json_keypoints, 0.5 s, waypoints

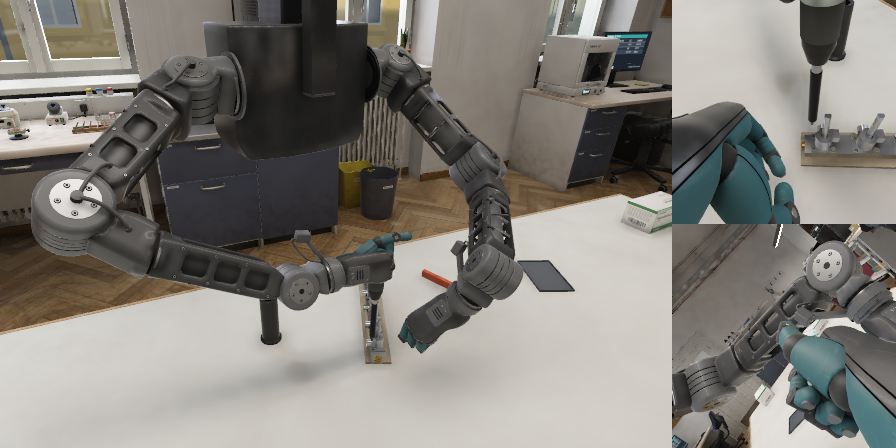R 328 20 257, -50 87 -2, 86 50 6, 0, tips 54 100 77, 22 33 64, 5 30 59, -11 29 61. L 441 26 92, -32 32 -89, 22 94 26, 1, tips 17 -35 106, 18 -59 108, 6 -43 74, -10 -40 66. Base. Camera 881 -494 685, -73 51 -46, 57 82 1
{"right": {"points": [387.4, -84.2, 259.6, 318.9, 14.8, 256.7, 336.2, 24.8, 257.9], "thumb": [53.7, 99.6, 77.4], "index": [21.8, 32.8, 64.5], "middle": [5.2, 29.8, 58.7], "ring": [-10.9, 29.5, 61.4]}, "left": {"points": [479.9, -11.6, 199.2, 443.3, 36.2, 94.9, 438.8, 16.6, 89.6], "thumb": [17.3, -35.3, 106.0], "index": [18.2, -59.0, 107.7], "middle": [6.2, -43.3, 74.1], "ring": [-9.8, -39.9, 65.7]}, "base": [0.0, 0.0, 0.000]}

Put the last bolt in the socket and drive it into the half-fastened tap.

{"right": {"points": [386.3, -78.8, 249.9, 317.8, 20.1, 243.4, 335.1, 30.1, 244.7], "thumb": [53.8, 99.5, 77.5], "index": [21.5, 36.0, 61.8], "middle": [4.7, 34.6, 57.1], "ring": [-11.2, 32.6, 55.7]}, "left": {"points": [479.8, -11.8, 199.3, 443.2, 35.9, 94.9, 438.7, 16.4, 89.6], "thumb": [17.4, -35.2, 106.9], "index": [18.1, -59.1, 107.7], "middle": [6.1, -43.3, 74.1], "ring": [-9.8, -39.9, 65.8]}, "base": [0.1, 0.1, 0.000]}
